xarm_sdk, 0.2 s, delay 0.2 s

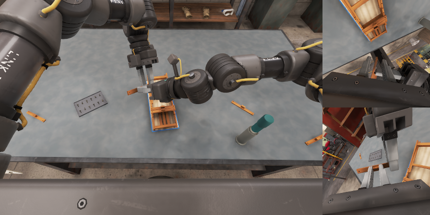R 464 64 223, 37 78 -50, 67 -60 -44, 17. L 505 52 199, -64 -18 -75, -36 -79 50, 30. Base. Head 0 58. Camera 119 0 648, 53 0 -85, 0 -100 0
right.set_servo_cartesian([464.3, 64.1, 222.7, -138.7, -48.7, 15.2])
right.set_gripper_position(130)
left.set_servo_cartesian([504.5, 51.6, 198.6, 146.1, 25.8, -41.1])
left.set_gripper_position(235)
base.move(0.0, 0.0, 0.0)
head.move(-0.1, 58.0)

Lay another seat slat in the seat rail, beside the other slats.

right.set_servo_cartesian([464.2, 63.8, 222.6, -138.8, -48.7, 15.2])
right.set_gripper_position(77)
left.set_servo_cartesian([526.0, 74.1, 218.6, 147.2, 25.4, -40.6])
left.set_gripper_position(281)
